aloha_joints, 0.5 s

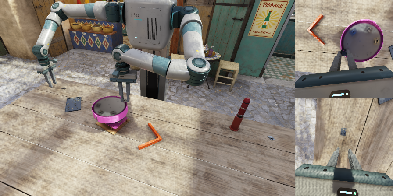R joints 87 92 -123 98 -96 54 -87, 359 -666 35, 0 0 -100, 100 9 0, 36. L joints 71 19 -82 113 -106 98 106, 489 12 162, 0 0 -100, 25 -97 0, 22. Torso joints 760. Base. Camera 1132 358 698, -76 -26 -59, -33 94 2
[1.237, 0.334, -1.434, 1.978, -1.857, 1.710, 1.852, 0.17, 1.511, 1.601, -2.145, 1.706, -1.670, 0.942, -1.518, 0.28, 0.760, 0.000, 0.000, 0.000]

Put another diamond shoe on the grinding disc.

[1.221, 0.287, -1.450, 1.939, -1.887, 1.695, 1.864, 0.12, 1.512, 1.601, -2.145, 1.707, -1.670, 0.942, -1.518, 0.28, 0.760, 0.000, 0.000, 0.000]
